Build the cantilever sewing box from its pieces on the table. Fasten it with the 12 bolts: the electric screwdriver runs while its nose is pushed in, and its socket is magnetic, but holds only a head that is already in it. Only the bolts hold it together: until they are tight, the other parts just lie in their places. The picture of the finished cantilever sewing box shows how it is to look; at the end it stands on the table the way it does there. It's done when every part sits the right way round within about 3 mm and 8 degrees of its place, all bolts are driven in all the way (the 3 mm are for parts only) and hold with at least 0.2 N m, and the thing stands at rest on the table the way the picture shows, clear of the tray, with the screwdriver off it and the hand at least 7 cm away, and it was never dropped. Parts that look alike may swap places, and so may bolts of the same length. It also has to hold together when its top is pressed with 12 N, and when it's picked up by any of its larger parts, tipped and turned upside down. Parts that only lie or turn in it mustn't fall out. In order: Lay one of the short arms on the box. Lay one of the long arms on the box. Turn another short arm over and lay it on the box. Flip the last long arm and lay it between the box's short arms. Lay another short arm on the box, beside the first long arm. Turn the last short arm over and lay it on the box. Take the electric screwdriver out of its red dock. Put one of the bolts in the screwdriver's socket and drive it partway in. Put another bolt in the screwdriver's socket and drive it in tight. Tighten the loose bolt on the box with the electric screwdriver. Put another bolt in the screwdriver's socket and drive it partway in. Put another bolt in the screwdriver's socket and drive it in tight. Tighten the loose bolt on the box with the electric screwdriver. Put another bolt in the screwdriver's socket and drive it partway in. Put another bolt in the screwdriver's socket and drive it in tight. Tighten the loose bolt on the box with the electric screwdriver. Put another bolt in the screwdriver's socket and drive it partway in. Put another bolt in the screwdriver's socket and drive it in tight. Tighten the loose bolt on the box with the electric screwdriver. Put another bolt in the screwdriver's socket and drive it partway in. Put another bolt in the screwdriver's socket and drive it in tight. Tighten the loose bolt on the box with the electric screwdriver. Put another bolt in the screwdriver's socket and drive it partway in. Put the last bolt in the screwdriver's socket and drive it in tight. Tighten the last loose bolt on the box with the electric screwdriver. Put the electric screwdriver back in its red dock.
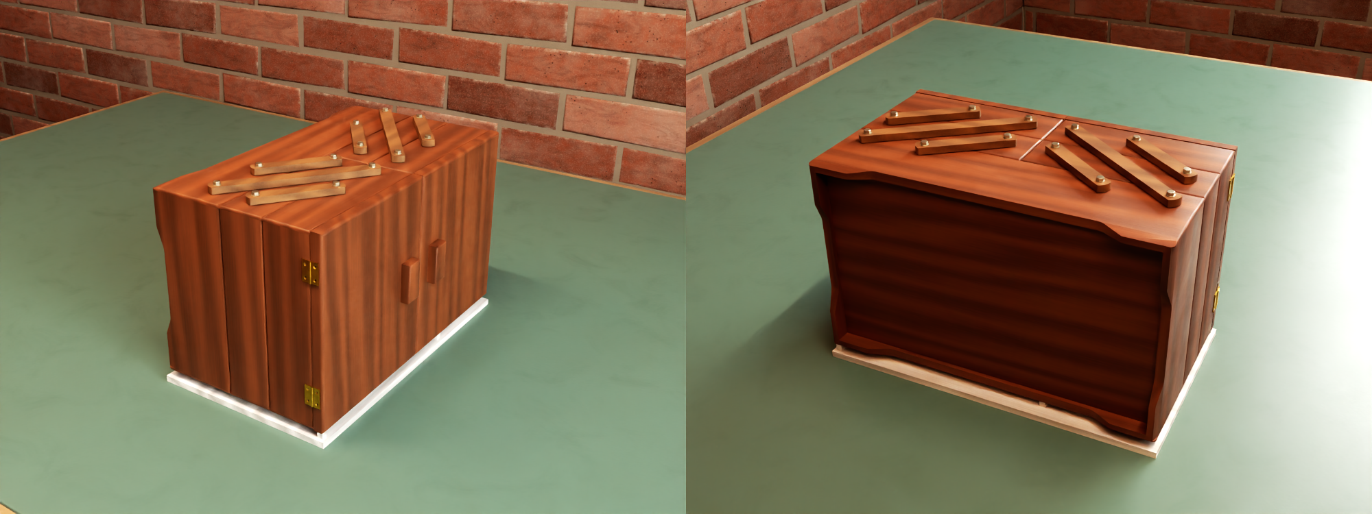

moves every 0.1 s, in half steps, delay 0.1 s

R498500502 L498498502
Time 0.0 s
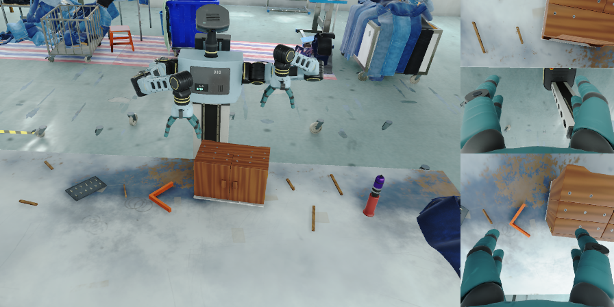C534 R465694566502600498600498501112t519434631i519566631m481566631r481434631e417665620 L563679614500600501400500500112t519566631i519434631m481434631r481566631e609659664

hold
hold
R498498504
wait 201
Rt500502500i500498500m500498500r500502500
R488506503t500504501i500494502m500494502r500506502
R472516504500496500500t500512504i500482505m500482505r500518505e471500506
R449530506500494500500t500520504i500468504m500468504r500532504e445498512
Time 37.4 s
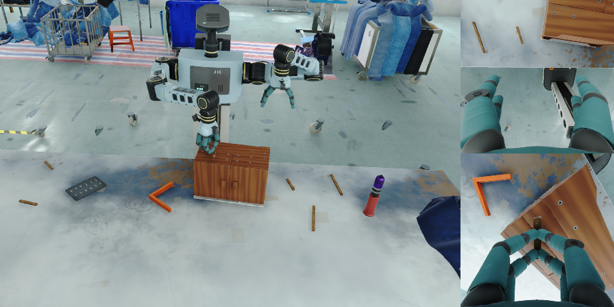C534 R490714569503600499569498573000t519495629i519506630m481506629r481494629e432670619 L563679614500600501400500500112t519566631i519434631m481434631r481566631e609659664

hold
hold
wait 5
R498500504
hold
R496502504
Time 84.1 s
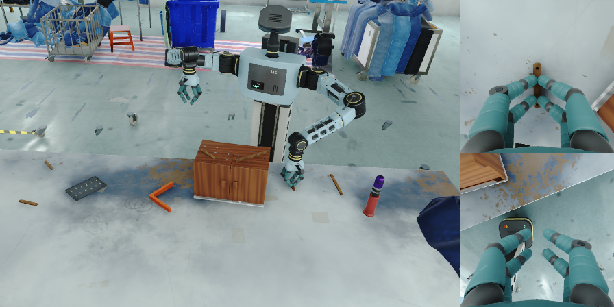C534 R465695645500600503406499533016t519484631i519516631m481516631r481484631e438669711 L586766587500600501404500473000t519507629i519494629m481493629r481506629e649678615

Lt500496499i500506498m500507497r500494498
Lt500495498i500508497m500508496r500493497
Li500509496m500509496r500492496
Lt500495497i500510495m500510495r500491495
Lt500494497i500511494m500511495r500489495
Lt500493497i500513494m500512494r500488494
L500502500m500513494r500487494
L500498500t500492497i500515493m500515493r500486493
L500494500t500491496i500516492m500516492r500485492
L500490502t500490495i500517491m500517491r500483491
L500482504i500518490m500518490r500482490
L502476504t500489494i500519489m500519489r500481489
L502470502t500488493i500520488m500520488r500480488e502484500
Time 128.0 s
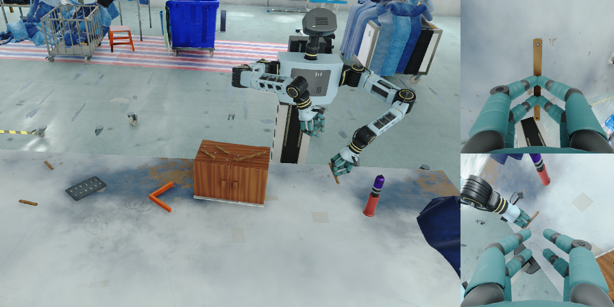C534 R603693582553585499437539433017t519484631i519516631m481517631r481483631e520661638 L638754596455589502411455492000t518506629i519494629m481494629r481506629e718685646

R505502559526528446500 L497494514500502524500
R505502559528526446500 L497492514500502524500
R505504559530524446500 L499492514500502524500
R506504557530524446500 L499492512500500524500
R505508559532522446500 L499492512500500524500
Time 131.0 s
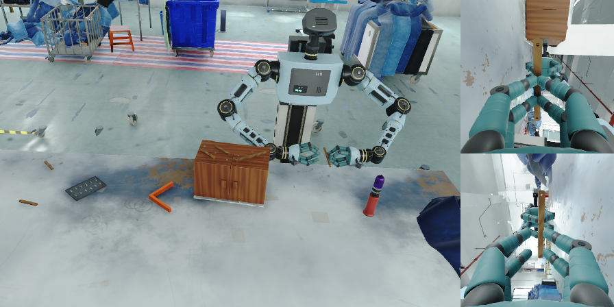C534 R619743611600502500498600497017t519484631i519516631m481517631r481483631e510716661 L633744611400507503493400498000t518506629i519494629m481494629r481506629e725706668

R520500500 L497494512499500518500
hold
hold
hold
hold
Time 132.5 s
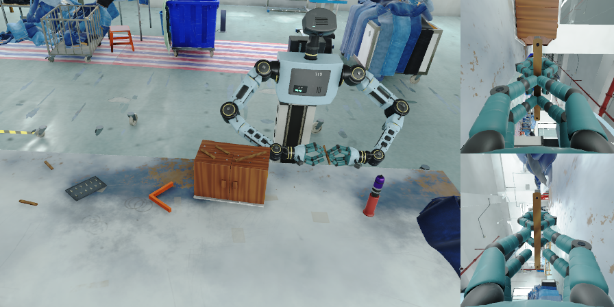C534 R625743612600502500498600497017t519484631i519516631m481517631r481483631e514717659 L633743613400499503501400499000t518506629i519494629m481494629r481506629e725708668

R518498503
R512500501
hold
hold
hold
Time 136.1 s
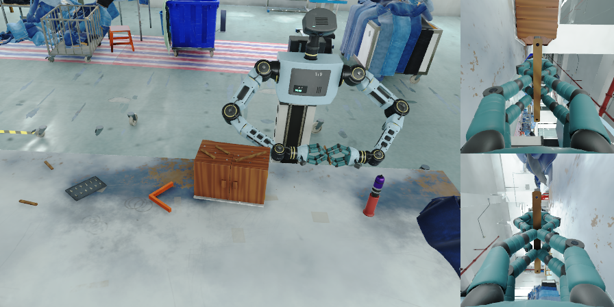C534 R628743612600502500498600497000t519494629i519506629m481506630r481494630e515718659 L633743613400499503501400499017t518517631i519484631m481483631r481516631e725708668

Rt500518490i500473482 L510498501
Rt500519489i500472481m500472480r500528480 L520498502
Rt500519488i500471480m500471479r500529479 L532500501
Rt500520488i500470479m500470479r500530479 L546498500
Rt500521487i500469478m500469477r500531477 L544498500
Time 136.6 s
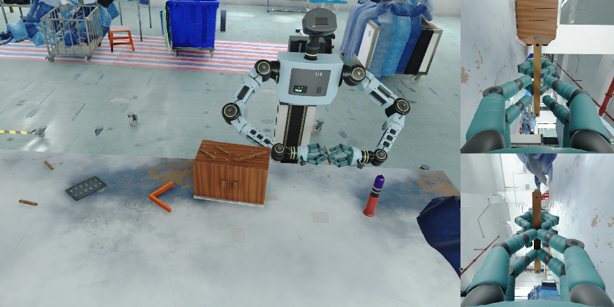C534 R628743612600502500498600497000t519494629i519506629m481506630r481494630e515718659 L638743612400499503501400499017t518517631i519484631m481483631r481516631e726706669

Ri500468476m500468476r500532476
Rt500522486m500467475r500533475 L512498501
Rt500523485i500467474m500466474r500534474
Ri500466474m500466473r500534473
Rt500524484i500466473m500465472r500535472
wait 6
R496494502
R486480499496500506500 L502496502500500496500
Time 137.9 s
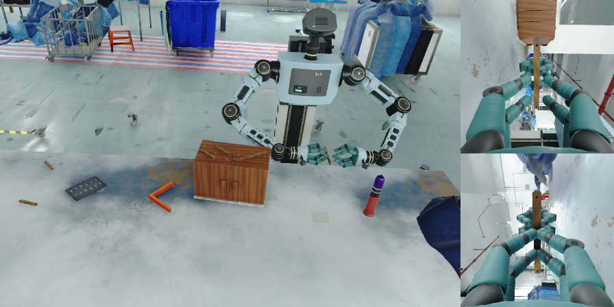C534 R628743612600502500498600497000t519494629i519506629m481506630r481494630e515718659 L642743612400499503501400499017t518517631i519484631m481483631r481516631e727705670

R474464496493500511500 L506490502501500492500
R463452491491500517500 L510486503501500488500
R455444490490500521500e451422484 L512484501499500488500
R451438488488498523500 L510486501499500488500
R449436488488498523500 L512484501499500486500
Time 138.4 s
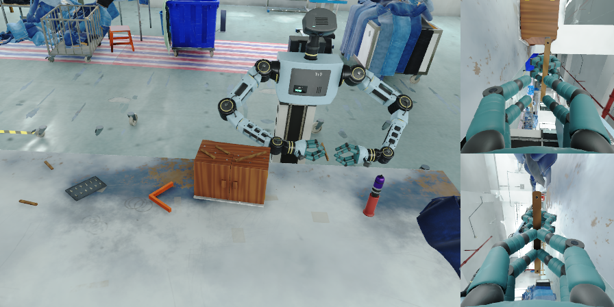C534 R621735610599513499487599492000t519494629i519506629m481506630r481494630e506706656 L644741612400506503494400498017t518517631i519484631m481483631r481516631e729701671

R451436488488498523500 L514480503499500482500
R453438488490498523500 L518476503500500480500
R453442490490496523500 L520472504500500478500
R453446490490496521500 L520472502500500478500
R453448488490496521500 L520472500500500476500
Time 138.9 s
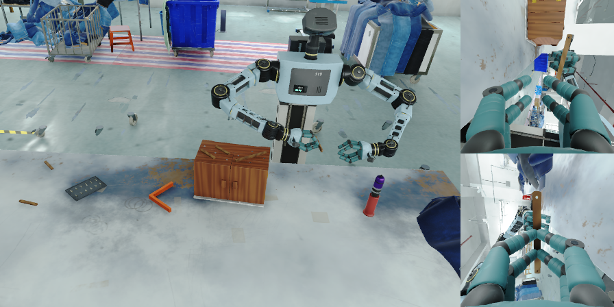C534 R611723607596529499471594484000t519494629i519506629m481506630r481494630e499689657 L647737612402519503481402499017t518517631i519484631m481483631r481516631e733694673

R451450488490496521500 L518472499500500476500
R451456486490496521500 L520470500498500474500
R451460488490496519500 L522468502498500474500
R451466488490494519500 L524466504500500472500
R449470488492494519500 L524466506500502472500
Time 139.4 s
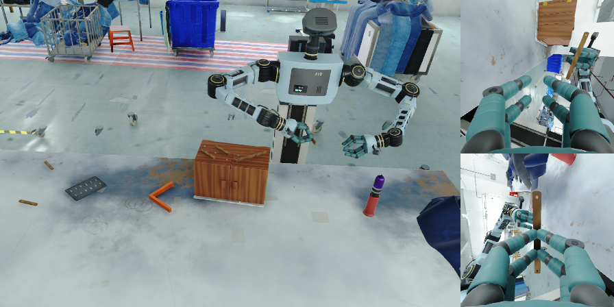C534 R601714605590543499458588477000t518494629i519506629m481506630r481494630e495680659 L652732612407537502463407499017t518517631i519483631m481483631r481516631e736686676

R447474486492494521500 L524466504500502472500
R445474484492494521500 L524466502498500472500
R443476483490494521500 L522466502498500472500
R441480483490494521500 L522466502500500472500
R437484483490494521500e495476508 L522468502500500474500
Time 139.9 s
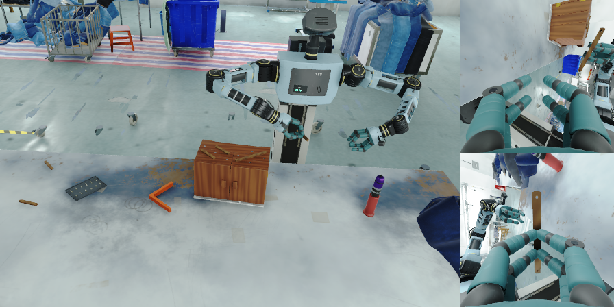C534 R589709601583556500447579469000t518494629i519506629m481506630r481494629e493675662 L657725612417555502445417500017t518517631i519483631m481483631r481517631e737681679

R433488483492494523500 L522468500500500472500e500488498
R429490482492492523500 L522468500500500472500
R425494482492492523500 L524470500498500472500
R425494480492492523500 L524468500498500472500
R425496480492492525500e502482500 L524466502500502472500
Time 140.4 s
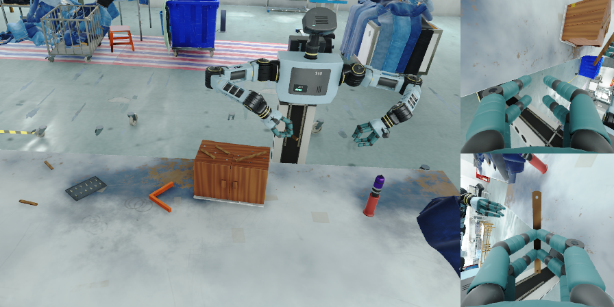C534 R574707597573569500436567462000t518494629i519506629m481506630r481494629e492672664 L662719612430571502429430499017t518517631i519483631m481483631r481517631e737678678

R425498480492490525500 L522466504500502472500e497494486
R425498480492490525500 L522466504500500472500
R428498478492490525500 L522466502500500472500
R427500480492490525500 L522466504500500472500
R428500478494490526500 L522466502500500472500
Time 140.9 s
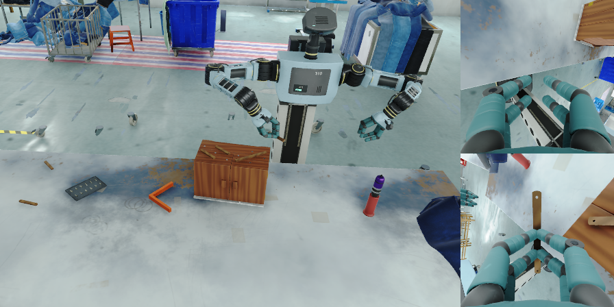C534 R558707592560580500429553454000t518494629i519506629m481506630r481494629e492668663 L668713612446584502416446500017t518517631i519483631m481483631r481517631e736677676

R428500478494490524500 L522468502498500472500
R428500478494490524500t500523485 L522468502498500472500
R427500480494490526500 L522468504500500472500
R427500482494490526500 L524468504500500472500
R425500482494488526500 L524468502500502472500
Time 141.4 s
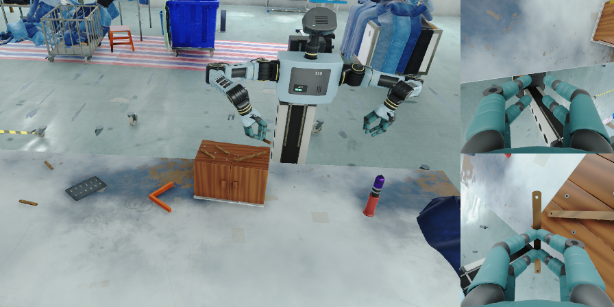C534 R542708588545589500425538446000t518494629i519506629m481506630r481494629e494667661 L673706612464593502407464500017t518517631i519483631m481483631r481517631e735676671

R425498482496488526500 L522472502500502474500
R425496480496488526500 L518476501500500476500
R426496478496488526500 L516476501500500478500
R426498478496488526500 L516476503500500480500
R427500480496488526500 L516476503500500480500
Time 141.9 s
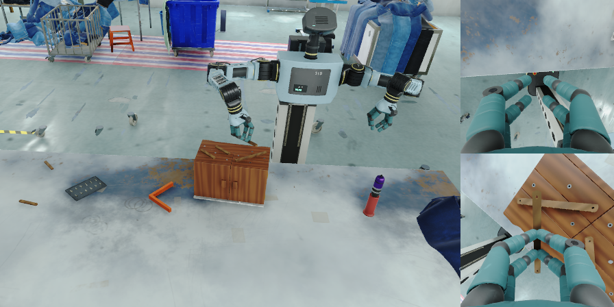C534 R526707583529596500424523439000t518494629i519506629m481506629r481494629e496665658 L678701612481598501402481500017t518517631i519483631m481483631r481517631e733675666

R427500482496488526500 L516476501500500480500
R425500482498488526500 L514480501499500482500
R423498480498488526500 L510484503499500486500
R423500480498488526500 L510490503501500488500
R431502480498488524500 L508490503501500490500
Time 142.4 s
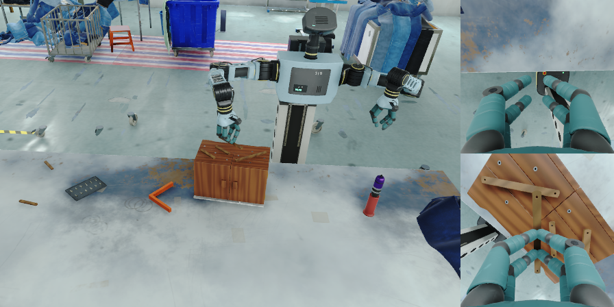C534 R509708579512599500427509433000t518494629i519506629m481506629r481494629e499664655 L681697612493600501400493500017t518517631i519483631m481483631r481517631e731674662

R447514486498488522500 L508490503501500490500e495488492
R467524489498490520500 L506492502499500490500
R484520495 L504494502
R494512500
hold
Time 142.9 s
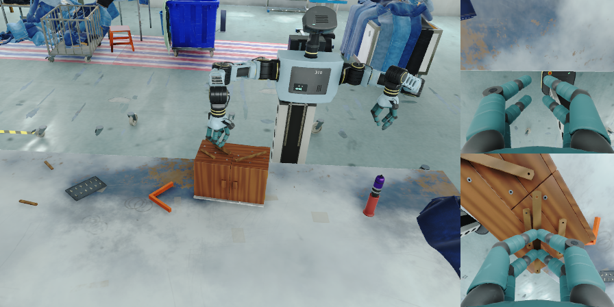C534 R500711576499600500431499428000t518494629i519506629m481506629r481494629e500663653 L682695612500600501400500500017t518517631i519483631m481483631r481517631e731672661

R502500502500500502500
hold
hold
hold
hold
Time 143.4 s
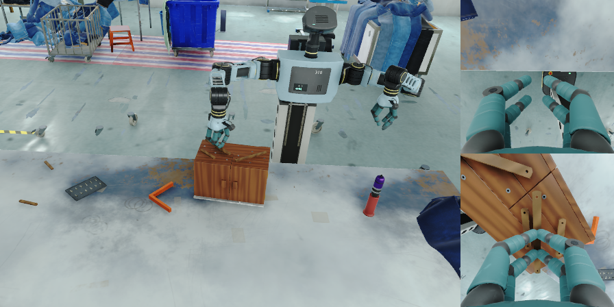C534 R500711576497600500431498428000t518494629i519506629m481506629r481494629e500663653 L682695612500600501400500500017t518517631i519483631m481483631r481517631e731672661

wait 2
R498502500
R491512493
R487520489
R489526489
R492522495
R498514500
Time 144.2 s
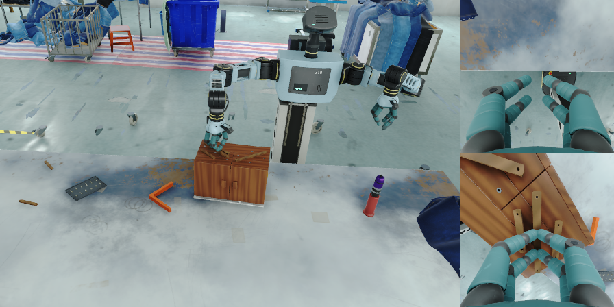C534 R498715574498600500431499428000t518494629i519506629m481506629r481494629e502665650 L682695612500600501400500500017t518517631i519483631m481483631r481517631e731672661

hold
hold
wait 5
R500500502
R500502502
hold
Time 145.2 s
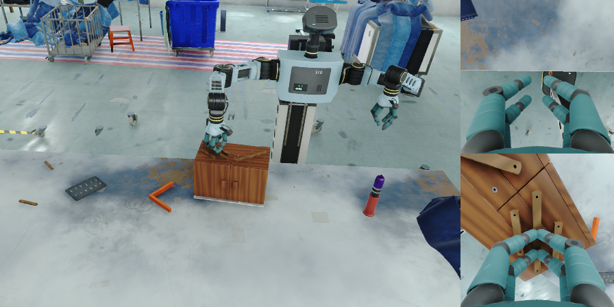C534 R498716574497600500431498428000t518494629i519506629m481506629r481494629e502665651 L682695612500600501400500500017t518517631i519483631m481483631r481517631e731672661

R502502502
R502502502
hold
R500500502r500534473
Rt500518489i500472480m500471480r500528480
Rt500505496i500489493m500489493r500511493
Rt500493501i500506501m500506501r500494501
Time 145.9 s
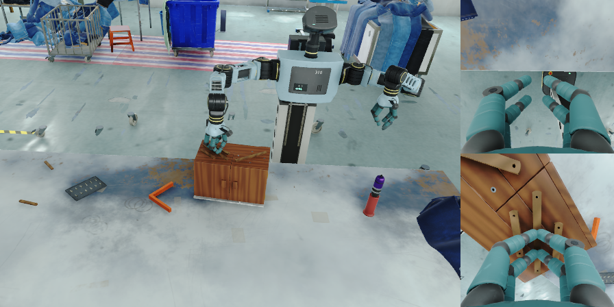C534 R498717573497600500431498428000t518494629i519506629m481506629r481494629e502665650 L682695612500600501400500500017t518517631i519483631m481483631r481517631e731672661

Rt500490502i500510502m500510502r500490502
hold
hold
hold
hold
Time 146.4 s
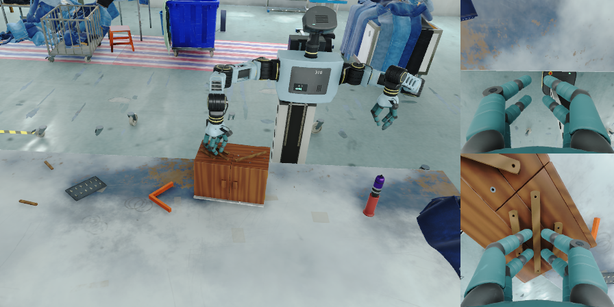C534 R498717573497600500431498428015t518484631i519515631m481515631r481485631e502665650 L682695612500600501400500500017t518517631i519483631m481483631r481517631e731672661

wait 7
R502496502
R504482500
R504468498t500499500i500501500m500501500r500499500
R508458499
R508460497
R508472499
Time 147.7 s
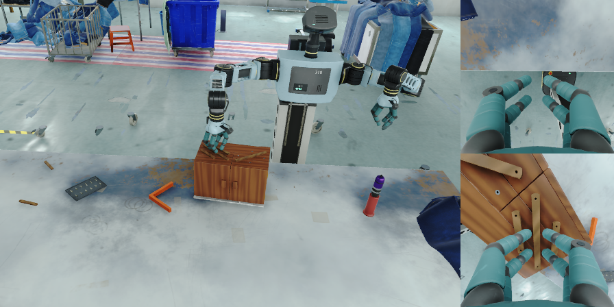C534 R499712573497600500431498428016t518484631i519516631m481516631r481484631e503663649 L682695612500600501400500500017t518517631i519483631m481483631r481517631e731672661

hold
hold
hold
hold
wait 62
B500498500
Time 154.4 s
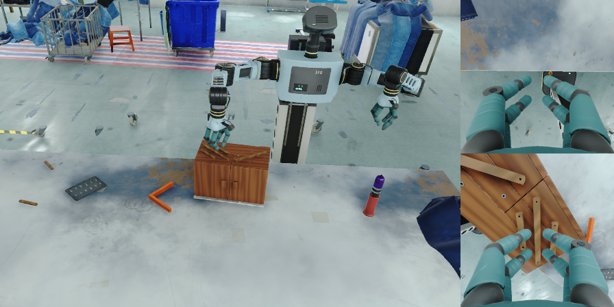C534 R499709572497600500431498428016t518483631i519516631m481516631r481484631e504662649 L682695612500600501400500500017t518517631i519483631m481483631r481517631e731672661

B500493500
B500487500
B500481500
B500476500
B500471500
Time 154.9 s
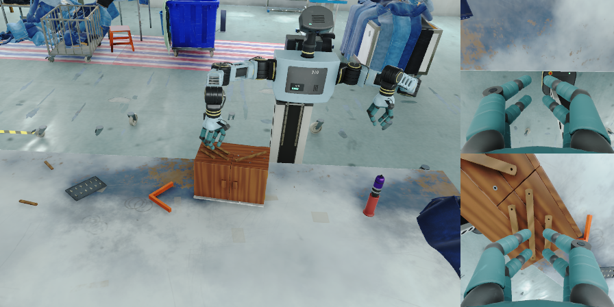C534 R492709572497600500431498428016t518483631i519516631m481516631r481484631e496662649 L675695612500600501400500500017t518517631i519483631m481483631r481517631e723672661

B500466500
B500461500
B500456500
B500452500
B500448500
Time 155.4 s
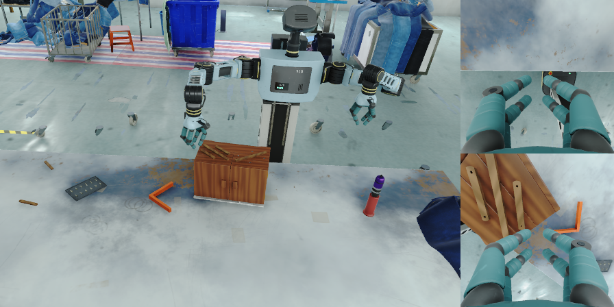C534 R470709573497600500431498428016t518483631i519516631m481516631r481484631e474662649 L653695613500600501400500500017t518517631i519483631m481483631r481517631e701672662

B500444500
B501441501
B501438501
B500435500
B500433500
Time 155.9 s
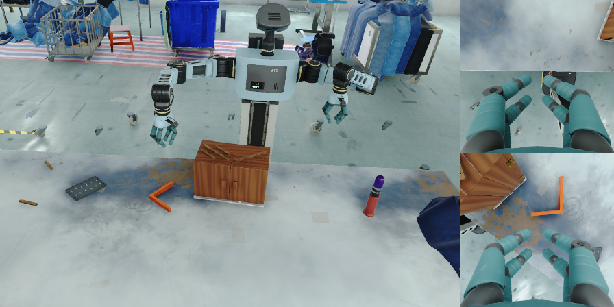C534 R438709573497600500431498428016t518483631i519516631m481516631r481484631e442662650 L621695613500600501400500500017t518517631i519483631m481483631r481517631e669672662

B500432500
B500430500
R500498502 B500429500
B500429500
B500429500
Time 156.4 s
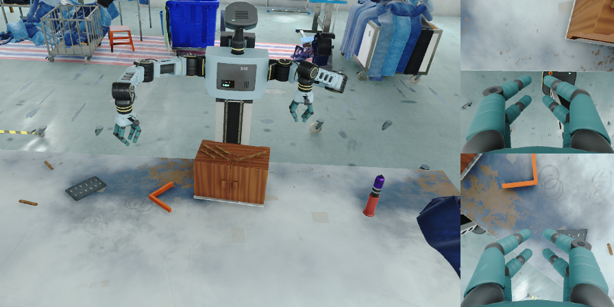C534 R399709574497600500431498428016t518483631i519516631m481516631r481484631e404662650 L582695614500600501400500500017t518517631i519483631m481483631r481517631e631672663

B500429500
B500430501
B500431501
B501433500
B501436500
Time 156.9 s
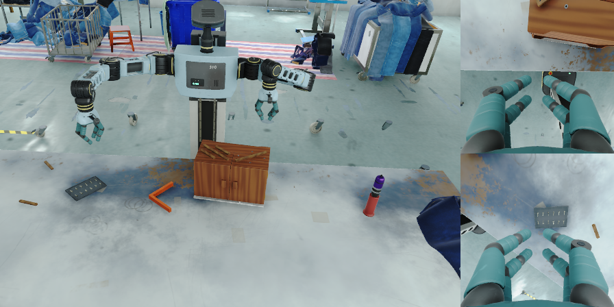C534 R362709574497600500431498427016t518483631i519516631m481516631r481484631e366662650 L545695614500600501400500500017t518517631i519483631m481483631r481517631e593672664

B500439500
B500441500
B500444500
B500448500
B500452500
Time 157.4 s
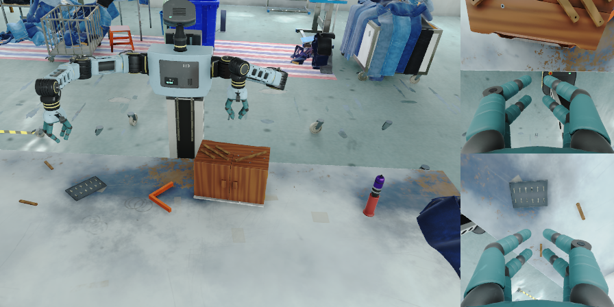C534 R330709574498600500431498427016t518483631i519516631m481516631r481484631e335662651 L513695615500600501400500500017t518517631i519483631m481483631r481517631e562672664

B500457500
B500462500
B500466500
B500471501
B500477500
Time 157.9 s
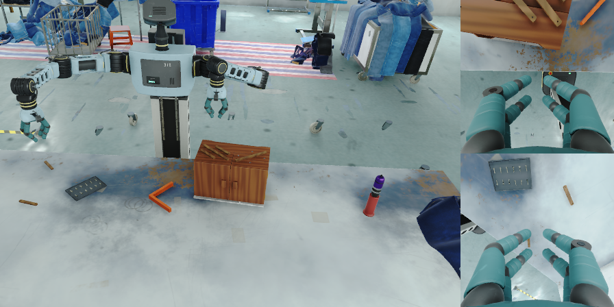C534 R311709574498600500431498427016t518483631i519516631m481516631r481484631e315662651 L493695615500600501400500500017t518517631i519483631m481483631r481517631e542672664

B500482500
B500487500
B500493500
hold
hold
